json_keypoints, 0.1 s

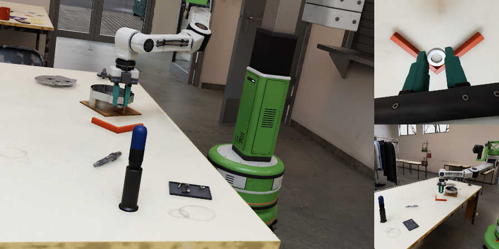R 730 493 91, 0 1 -100, -100 -1 0, 27. Base. Camera 1125 2252 553, -34 -90 -27, -94 30 17
{"arm": {"points": [730.2, 492.5, 211.1, 753.5, 493.5, 91.1, 706.4, 493.2, 91.2]}, "base": [0.0, 0.0, 0.000]}

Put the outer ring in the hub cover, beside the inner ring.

{"arm": {"points": [729.8, 492.7, 211.4, 750.7, 493.7, 91.4, 708.5, 493.3, 91.4]}, "base": [2.8, -34.7, 0.002]}
